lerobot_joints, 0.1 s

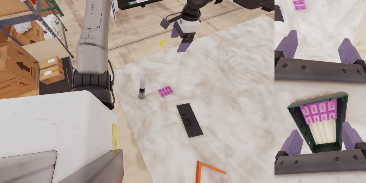R joints 88 62 -99 97 -92 79 -118, 524 -388 863, 0 1 -100, 45 89 1, 90. L joints -15 116 22 112 115 -85 29, 411 432 1082, 0 -1 -100, 0 100 -1, 94. Torso joints 250. Base. Camera 168 60 1377, 5 42 -91, 99 -12 0
{"right_j1.pos": 88.4, "right_j2.pos": 61.9, "right_j3.pos": -99.3, "right_j4.pos": 97.3, "right_j5.pos": -92.1, "right_j6.pos": 79.0, "right_j7.pos": -117.6, "right_grip.pos": 95, "left_j1.pos": -15.3, "left_j2.pos": 115.8, "left_j3.pos": 22.1, "left_j4.pos": 111.8, "left_j5.pos": 114.9, "left_j6.pos": -85.4, "left_j7.pos": 29.2, "left_grip.pos": 100, "t1.pos": 249.7, "forward.pos": 0.0, "left.pos": 0.0, "turn_left.pos": 0.0}

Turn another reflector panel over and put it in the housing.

{"right_j1.pos": 88.3, "right_j2.pos": 61.9, "right_j3.pos": -99.3, "right_j4.pos": 97.3, "right_j5.pos": -92.1, "right_j6.pos": 79.0, "right_j7.pos": -117.5, "right_grip.pos": 95, "left_j1.pos": -15.3, "left_j2.pos": 115.8, "left_j3.pos": 22.1, "left_j4.pos": 111.7, "left_j5.pos": 114.9, "left_j6.pos": -85.5, "left_j7.pos": 29.2, "left_grip.pos": 100, "t1.pos": 249.7, "forward.pos": 0.0, "left.pos": 0.0, "turn_left.pos": 0.3}
